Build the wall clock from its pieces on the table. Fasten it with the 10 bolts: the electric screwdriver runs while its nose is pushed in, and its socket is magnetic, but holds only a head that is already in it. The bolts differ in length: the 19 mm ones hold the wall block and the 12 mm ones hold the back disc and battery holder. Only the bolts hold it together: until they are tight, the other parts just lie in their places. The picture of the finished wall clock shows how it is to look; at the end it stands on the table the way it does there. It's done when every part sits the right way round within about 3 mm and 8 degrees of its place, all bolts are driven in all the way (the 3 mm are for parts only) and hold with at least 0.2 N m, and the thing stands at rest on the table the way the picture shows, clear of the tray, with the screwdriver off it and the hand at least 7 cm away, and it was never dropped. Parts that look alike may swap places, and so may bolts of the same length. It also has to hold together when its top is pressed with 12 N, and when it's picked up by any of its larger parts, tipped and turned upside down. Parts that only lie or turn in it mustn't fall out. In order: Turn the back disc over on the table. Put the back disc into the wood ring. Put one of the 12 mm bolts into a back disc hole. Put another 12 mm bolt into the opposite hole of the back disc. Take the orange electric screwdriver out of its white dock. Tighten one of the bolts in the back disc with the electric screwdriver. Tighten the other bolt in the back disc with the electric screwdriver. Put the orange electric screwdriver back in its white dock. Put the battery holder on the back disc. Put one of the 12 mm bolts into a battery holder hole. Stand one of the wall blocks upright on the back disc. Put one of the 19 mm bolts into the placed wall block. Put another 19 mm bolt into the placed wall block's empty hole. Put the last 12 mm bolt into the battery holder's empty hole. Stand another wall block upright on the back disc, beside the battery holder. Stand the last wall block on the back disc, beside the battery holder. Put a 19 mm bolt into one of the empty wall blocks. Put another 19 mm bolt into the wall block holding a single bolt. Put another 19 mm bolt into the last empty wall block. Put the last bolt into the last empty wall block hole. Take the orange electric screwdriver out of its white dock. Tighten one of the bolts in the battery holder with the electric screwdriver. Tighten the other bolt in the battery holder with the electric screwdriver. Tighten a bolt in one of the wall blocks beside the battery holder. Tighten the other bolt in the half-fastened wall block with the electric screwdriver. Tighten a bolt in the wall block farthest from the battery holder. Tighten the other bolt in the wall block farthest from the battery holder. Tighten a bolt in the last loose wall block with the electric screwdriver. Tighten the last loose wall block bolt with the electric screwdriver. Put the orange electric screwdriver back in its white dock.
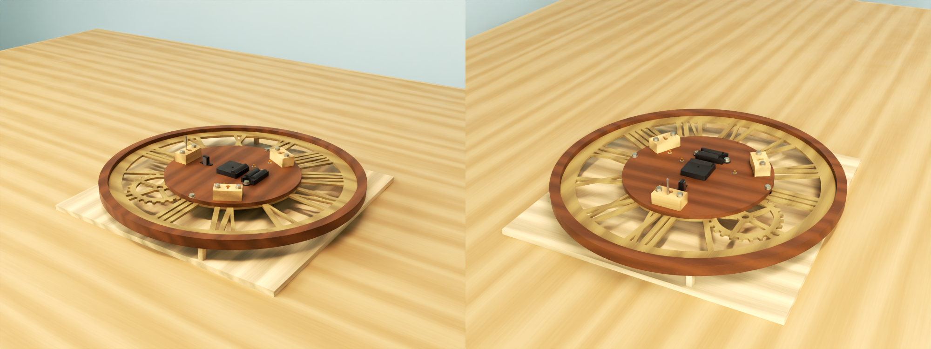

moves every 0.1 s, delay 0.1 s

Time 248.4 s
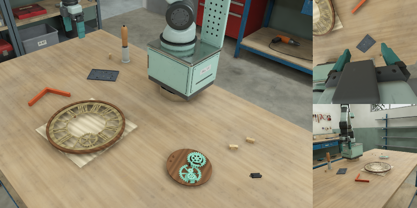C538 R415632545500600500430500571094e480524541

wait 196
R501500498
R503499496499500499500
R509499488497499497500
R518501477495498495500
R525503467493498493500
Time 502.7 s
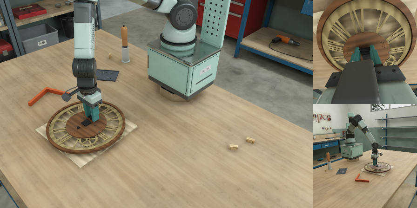C538 R441687467500600500575500434031e450562513

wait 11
R500501500
R500502500
R501503500
R501504500
R501504501
R500503501
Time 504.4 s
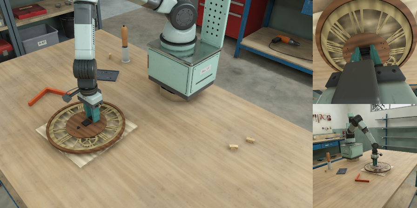C538 R441689467500600500575500434031e449562512

R500502500
hold
R500501500
hold
hold
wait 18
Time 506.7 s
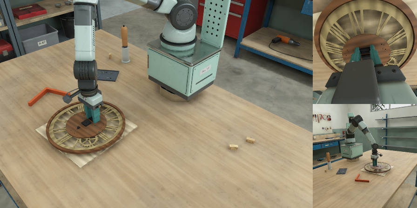C538 R441690467500600500575500434031e449563512

hold
hold
hold
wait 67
R500500500500500500519
hold
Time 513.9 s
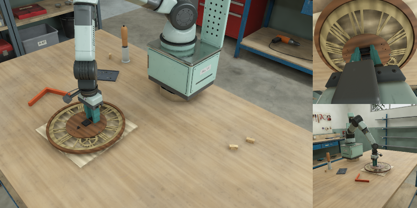C538 R441690467500600500575500434031e449563512

hold
hold
hold
R500499500
R500496499
R500487499
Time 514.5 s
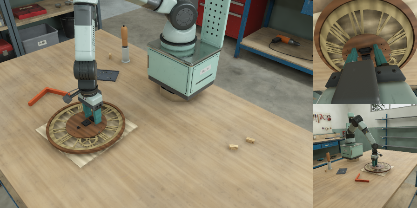C538 R441690467500600500575500434050e449563512

R500478500500500500468
R500469500
R500462500
R500470500
R500481500
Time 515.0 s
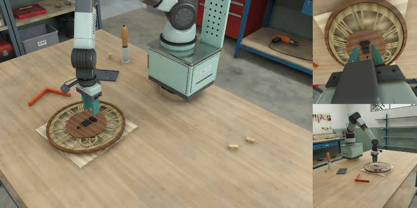C538 R441676467500600500575500434032e453554517

R500492500
R500498500
hold
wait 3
R500500501500501500500
R500501502500503500500
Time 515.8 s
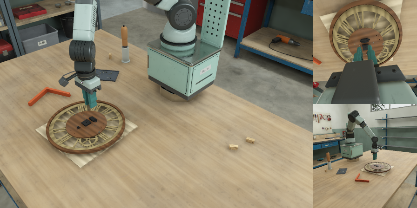C538 R441671467500600500575500434018e454551519

R499501503500506500500
R498501505500509500500
R497501506500512499500
R497502507500515499500e498501505
R497502509500518499500
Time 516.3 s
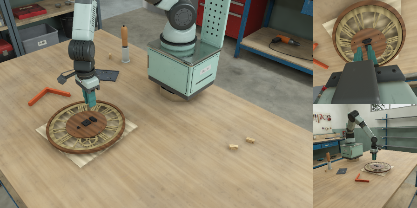C538 R440672470501600500563500423018e455550520

R496502511500520499500
R495502512500523499500e500499506
R495503513501526499500
R495503515501528499500e500499507
R495502516500530500500
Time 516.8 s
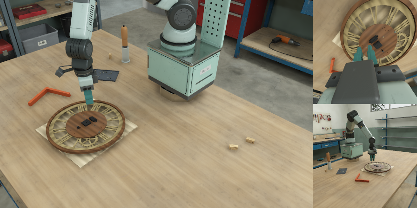C538 R438673476503600500525500403018e454550522

R494503517500532500500e500498508
R494503518501534499500
R494503519501536499500e499499509
R493503521501538499500
R493504522501541499500e500499510
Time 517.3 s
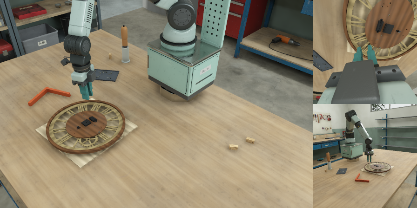C538 R435674485503600499468501405018e454549527

R493503522501542499500
R494502523501543499500e501497510
R493502524501545500500e501497511
R493502525501546500500e502497511
R493502526501547500500e502497510
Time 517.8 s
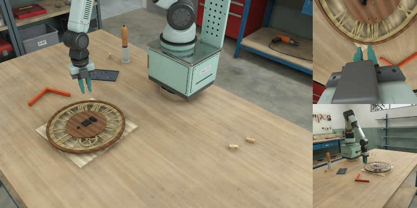C538 R430676498504600498406503467018e455548532

R494502527501547499500
R494502528501548499500e502498510
R494501527501548500500e502498512
R494501529501549501500e503497511
R495501529501549500500e503497510
